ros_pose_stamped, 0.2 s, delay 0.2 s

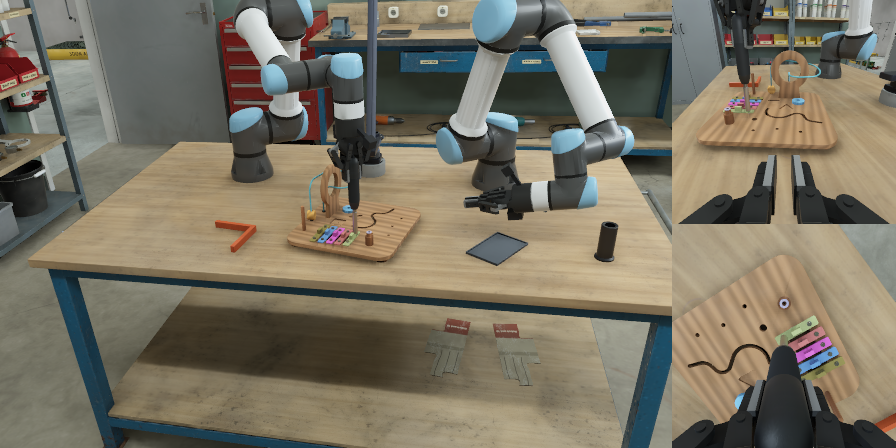R 502 32 210, 2 1 -100, 73 -68 0, 30. L 463 349 119, -17 -96 -21, -98 17 1, 12. Camera 1915 318 796, -87 -21 -46, -21 98 -5
right_pose: {position: {x: 0.5020, y: 0.0323, z: 0.2101}, orientation: {x: -0.916, y: -0.400, z: -0.010, w: 0.002}}
right_gripper: {position: 0.0300}
left_pose: {position: {x: 0.4626, y: 0.3494, z: 0.1188}, orientation: {x: 0.501, y: -0.595, z: 0.402, w: 0.483}}
left_gripper: {position: 0.0120}

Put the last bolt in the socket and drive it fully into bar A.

right_pose: {position: {x: 0.5020, y: 0.0322, z: 0.2061}, orientation: {x: -0.916, y: -0.400, z: -0.011, w: 0.002}}
right_gripper: {position: 0.0206}
left_pose: {position: {x: 0.4626, y: 0.3492, z: 0.1189}, orientation: {x: 0.502, y: -0.596, z: 0.401, w: 0.482}}
